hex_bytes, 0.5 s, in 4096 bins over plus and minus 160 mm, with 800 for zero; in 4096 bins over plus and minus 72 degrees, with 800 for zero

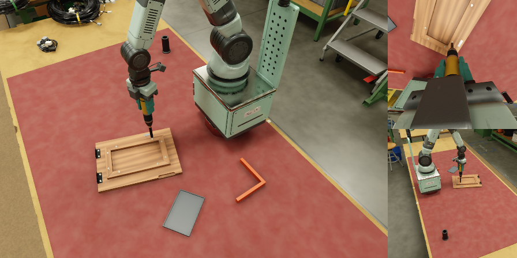R -179 723 728, 0 100 0, -81 0 59, 32. Camera 1690, -1 76 65, 100 1 0

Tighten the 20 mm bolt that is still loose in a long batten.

C0081C6E47FD7FC814FFB
